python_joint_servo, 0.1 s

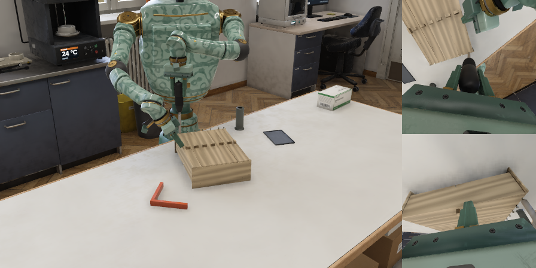R joints 66 17 -71 52 114 -80 -49, 568 -75 101, -4 51 -86, -100 -9 -1, 0. L joints 81 -1 -73 82 120 -131 100, 444 -61 272, 0 0 -100, -43 -90 0, 35. Torso joints 368. Base. Camera 2092 -255 834, -90 16 -41, 17 99 0
right.servo_j([1.149, 0.302, -1.237, 0.906, 1.985, -1.395, -0.850])
right.gripper.move(0.000)
left.servo_j([1.420, -0.014, -1.283, 1.423, 2.100, -2.279, 1.752])
left.gripper.move(0.035)
torso.move(0.368)
base.move(0.000, 0.000, 0.000)

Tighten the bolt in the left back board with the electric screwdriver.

right.servo_j([1.149, 0.299, -1.241, 0.905, 1.981, -1.394, -0.847])
left.servo_j([1.396, -0.026, -1.247, 1.418, 2.106, -2.337, 1.640])
left.gripper.move(0.000)
torso.move(0.366)
